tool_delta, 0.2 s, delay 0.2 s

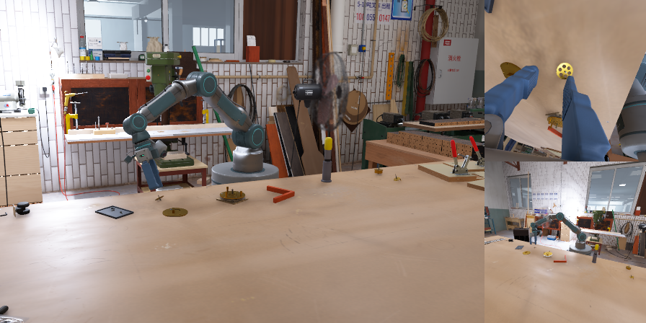R -318 475 1707, 35 92 -16, 7 14 99, 46. Base. Camera 534, 0 22 98, 100 -1 0

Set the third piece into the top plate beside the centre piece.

R492508503505472547500 B500500500
